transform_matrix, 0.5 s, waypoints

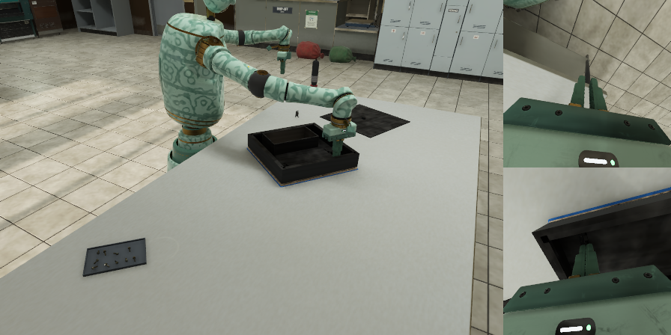R 540 -606 805, 1 0 -100, -97 -26 -1, 0. L 526 324 872, 0 0 -100, 42 91 0, 10. Base. Camera 85 -1697 1407, 11 86 -50, 99 -13 0
right matrix: 0.256 -0.967 0.010 0.540 -0.967 -0.256 0.004 -0.606 -0.001 -0.011 -1.000 0.805; gripper: 0.000
left matrix: -0.907 0.422 0.001 0.526 0.422 0.907 0.000 0.324 -0.001 0.001 -1.000 0.872; gripper: 0.010
base: 0.000 0.000 0.000

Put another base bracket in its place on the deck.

right matrix: 0.256 -0.967 0.011 0.540 -0.967 -0.256 0.004 -0.606 -0.001 -0.012 -1.000 0.793
left matrix: -0.907 0.422 0.001 0.526 0.422 0.907 0.000 0.324 -0.001 0.000 -1.000 0.872
